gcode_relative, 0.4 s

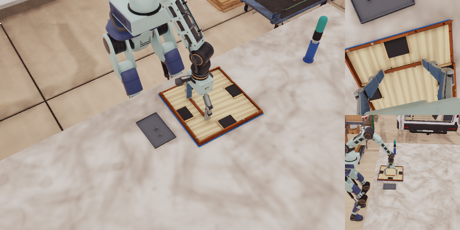R 503 -50 21, -1 0 -100, -100 5 1, 123. Base. Camera 1214 -636 1099, -53 34 -78, 56 83 -1

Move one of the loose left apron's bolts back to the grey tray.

G91 G1 X0.0 Y0.0 Z2.9 A0.0 B0.0 C-0.2 S122.6
